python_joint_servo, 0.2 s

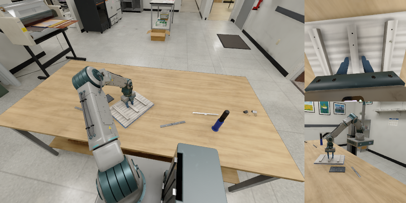R joints 51 62 -35 85 44 47 111, 236 -558 30, 0 1 -100, -54 -84 -1, 40. Torso joints 533. Base. Head -80 47. Camera -62 71 785, 12 -67 -73, -98 -17 0
arm.servo_j([0.887, 1.088, -0.607, 1.482, 0.765, 0.821, 1.929])
arm.gripper.move(0.040)
torso.move(0.533)
base.move(0.000, 0.000, 0.000)
head.move(-1.395, 0.816)

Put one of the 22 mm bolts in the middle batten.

arm.servo_j([0.879, 1.061, -0.622, 1.490, 0.751, 0.842, 1.936])
